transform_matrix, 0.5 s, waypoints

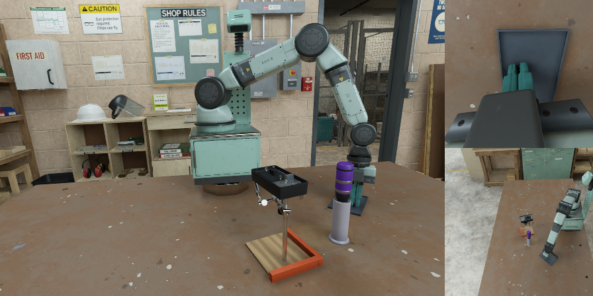R 240 404 17, 8 -6 -99, -54 -84 1, 6. Camera 917 -73 391, -97 7 -24, 8 100 -4
matrix: 0.835 -0.544 0.085 0.240 -0.541 -0.839 -0.062 0.404 0.105 0.006 -0.994 0.017; gripper: 0.006

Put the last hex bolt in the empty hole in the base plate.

matrix: 0.724 -0.672 0.155 0.286 -0.595 -0.722 -0.352 0.303 0.349 0.163 -0.923 0.179; gripper: 0.000
